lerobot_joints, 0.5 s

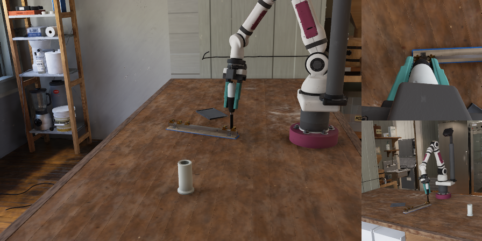R joints 13 14 131 16 41 -111, 305 -7 129, 10 24 -96, 91 -41 0, 30. Camera 206 1356 516, 20 -93 -31, -98 -20 -4
{"j1.pos": 13.1, "j2.pos": 13.7, "j3.pos": 130.8, "j4.pos": 15.6, "j5.pos": 41.3, "j6.pos": -111.4, "grip.pos": 38}

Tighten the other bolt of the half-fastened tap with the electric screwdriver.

{"j1.pos": 13.1, "j2.pos": 14.3, "j3.pos": 131.1, "j4.pos": 16.4, "j5.pos": 40.2, "j6.pos": -111.8, "grip.pos": 0}
